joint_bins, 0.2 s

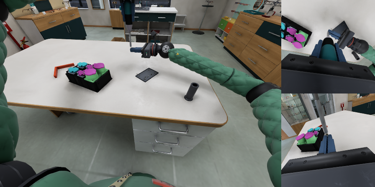R joints 73 34 -71 106 -70 21 -31, 779 136 173, 17 98 -11, 98 -18 -1, 2. L joints 115 37 -91 93 110 -102 59, 781 147 333, 0 -1 -100, 1 -100 1, 36. Torso joints 447. Base. Camera 143 10 447, 69 8 -72, 12 -99 0

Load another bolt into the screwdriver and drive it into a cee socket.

128 128 128 128 128 128 128 7 127 128 128 129 127 129 128 69 128 128 128 128
